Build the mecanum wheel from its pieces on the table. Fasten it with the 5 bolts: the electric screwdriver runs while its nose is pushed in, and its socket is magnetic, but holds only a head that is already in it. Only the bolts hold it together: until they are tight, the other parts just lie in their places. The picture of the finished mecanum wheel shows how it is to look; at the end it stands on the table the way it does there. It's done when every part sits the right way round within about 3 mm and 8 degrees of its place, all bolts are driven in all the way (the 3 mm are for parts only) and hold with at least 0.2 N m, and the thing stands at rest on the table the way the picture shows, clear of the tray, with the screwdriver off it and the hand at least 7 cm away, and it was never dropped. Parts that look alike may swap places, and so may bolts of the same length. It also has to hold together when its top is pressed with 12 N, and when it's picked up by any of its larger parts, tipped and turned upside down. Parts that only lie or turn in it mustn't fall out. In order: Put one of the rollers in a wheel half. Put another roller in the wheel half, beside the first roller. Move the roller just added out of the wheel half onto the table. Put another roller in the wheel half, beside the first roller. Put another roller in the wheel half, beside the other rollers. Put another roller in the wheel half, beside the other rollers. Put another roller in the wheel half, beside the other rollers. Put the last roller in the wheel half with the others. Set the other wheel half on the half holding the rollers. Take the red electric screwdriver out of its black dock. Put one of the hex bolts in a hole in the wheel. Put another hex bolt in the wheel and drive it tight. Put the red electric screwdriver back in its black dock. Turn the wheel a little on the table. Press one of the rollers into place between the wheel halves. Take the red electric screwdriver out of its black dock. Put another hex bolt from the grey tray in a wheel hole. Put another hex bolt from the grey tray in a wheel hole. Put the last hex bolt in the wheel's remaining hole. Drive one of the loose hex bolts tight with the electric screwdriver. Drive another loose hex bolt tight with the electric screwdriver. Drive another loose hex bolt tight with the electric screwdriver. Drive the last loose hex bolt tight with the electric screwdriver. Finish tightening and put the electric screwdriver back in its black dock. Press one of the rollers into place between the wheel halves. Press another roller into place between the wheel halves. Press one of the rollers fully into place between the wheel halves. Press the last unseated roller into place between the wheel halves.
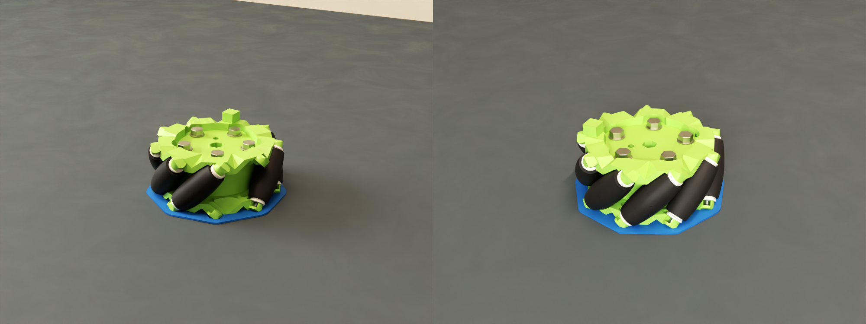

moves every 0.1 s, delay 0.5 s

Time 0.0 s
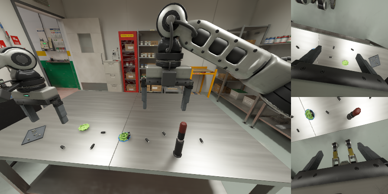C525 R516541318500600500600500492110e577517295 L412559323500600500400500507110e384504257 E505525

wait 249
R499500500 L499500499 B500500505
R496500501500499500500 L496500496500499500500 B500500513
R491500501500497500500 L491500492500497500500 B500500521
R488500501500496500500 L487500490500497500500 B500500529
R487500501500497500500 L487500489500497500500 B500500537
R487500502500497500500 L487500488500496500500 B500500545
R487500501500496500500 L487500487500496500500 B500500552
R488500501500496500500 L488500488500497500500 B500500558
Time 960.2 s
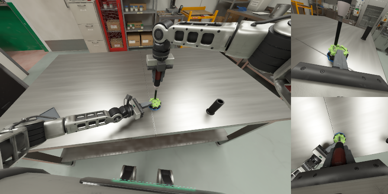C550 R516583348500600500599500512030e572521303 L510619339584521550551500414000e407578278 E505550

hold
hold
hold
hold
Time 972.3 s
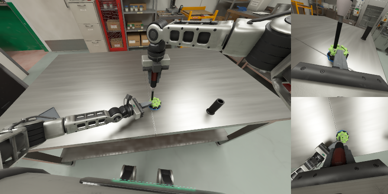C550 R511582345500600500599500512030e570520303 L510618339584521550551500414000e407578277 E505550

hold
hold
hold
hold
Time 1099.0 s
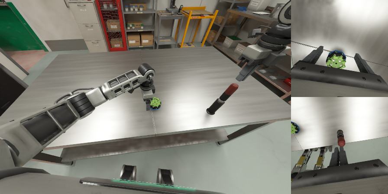C550 R598565330502600497597498522004e623519265 L502619340500600500481500598100e442571300 E505550

R471527497498465488500e483502520
R471527496499465488500
R469527498501465488500
R467527498502466488500
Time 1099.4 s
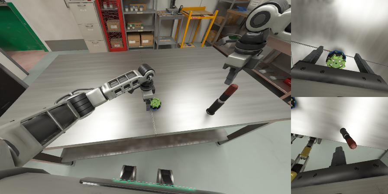C550 R584571328521598492573490567000e616518274 L502619340500600500481500598100e442571300 E505550

R467527498504466488500
R468527499506465489500
R467526499508465490500e479507517
R466526500509465492500
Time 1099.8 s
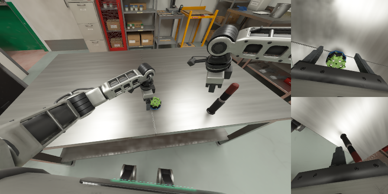C550 R573580326538593504533482593000e611517281 L502618340500600500481500598100e442571300 E505550

R465526500510465493500
R464526501511465494500
R463526501512465496500
R464525500511467497500e489524505
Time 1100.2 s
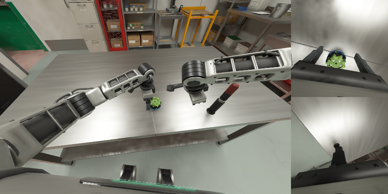C550 R559592326544584532480474594000e602521290 L502618340500600500481500598100e442571300 E505550

R467522498510470499500e499531499
R474518498509476500500e506531494 Le501501500
R483512498506484500500e509525492
R490505499504491500500e507515493 L500498501500500500500
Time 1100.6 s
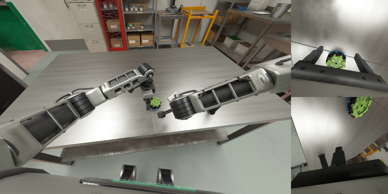C550 R544603326527572564433466566000e592526296 L502618340500600500481500598100e442571300 E505550

R496504500
R499501501501499501500 L500500500
hold
hold
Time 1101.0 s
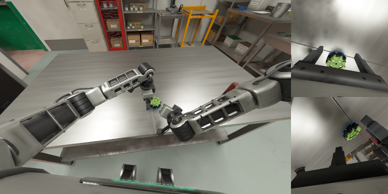C550 R531612325499562578413461530000e590538296 L502618340500600500481500598100e442571300 E505550

hold
hold
hold
hold
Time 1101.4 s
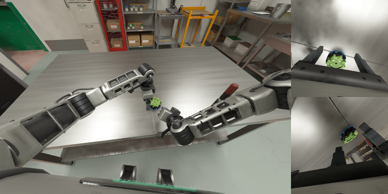C550 R529613324494560580411460524000e592543295 L502619340500600500481500598100e442571300 E505550

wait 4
L501499500
L501497500500501500500
L502495500499505500503
L505493500498510500500
L508493500498517500497
L510494500497524500500
L511495501496530501500
L512496501496534501500
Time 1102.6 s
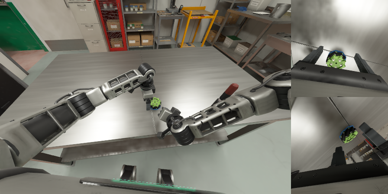C550 R529613325495560580412460524000e592543294 L502618340500600500481500598100e443571300 E505550

L513497501496535501495
L514499502496535502500
L514499502496535503500
L513499502497534503500
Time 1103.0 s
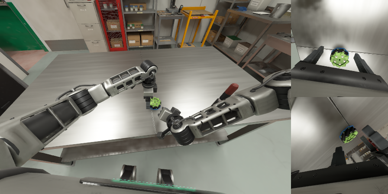C550 R529613325495560580411460524000e592543295 L505615340500600497505503600097e446567303 E505550

L511501502497530503496
L509505502498525502500
L507509501499518502500
L504511501500511501500
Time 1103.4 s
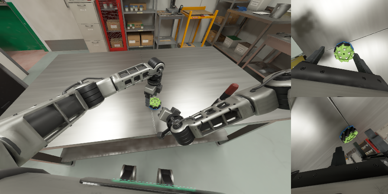C550 R529613325495560580411460524000e592543294 L511614341495599492553510584092e454561305 E505550

L502510501500505500500
L500508500
L500505500
hold
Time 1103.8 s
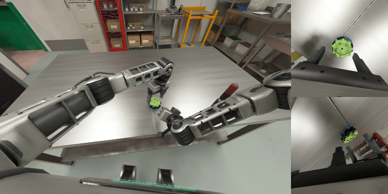C550 R529613325495560580412460524000e592543294 L516615342486599491584516552088e464557306 E505550

hold
hold
hold
hold
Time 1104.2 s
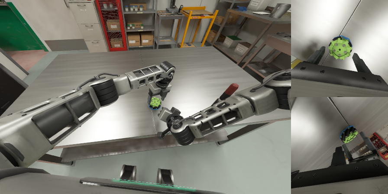C550 R529613325495560580411460524000e592543294 L517619342485599492589517543088e467557305 E505550

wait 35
L500502500
L500503500
L500504500
R500501501 L500504501
R500502503e503505498 L500504501
R499504505e504508496
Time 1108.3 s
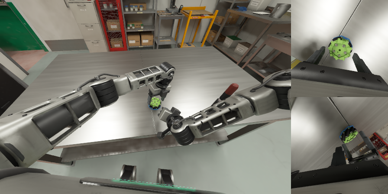C550 R529613325495560580412460524000e592543294 L517620342485599492589517543088e467557305 E505550

R500506507
R499508510e500507498
R498511511
R498511513
